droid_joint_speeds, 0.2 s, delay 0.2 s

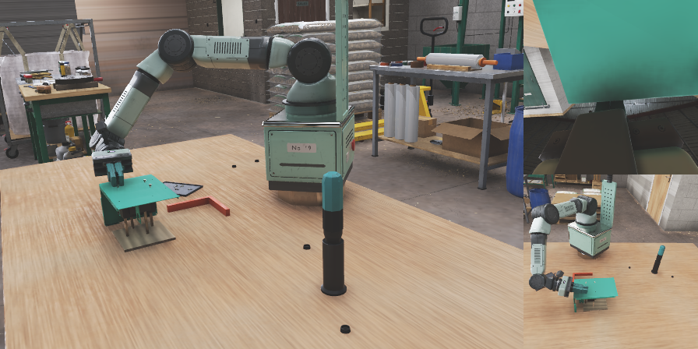R joints -9 78 22 70 49 77 38, 403 350 140, -61 76 -21, -78 -63 -3, 6. Camera -294 1335 479, 30 -91 -29, -95 -30 -5

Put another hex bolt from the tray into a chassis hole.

[0.00, -0.01, 0.00, 0.00, 0.00, 0.00, 0.00, 0.78]
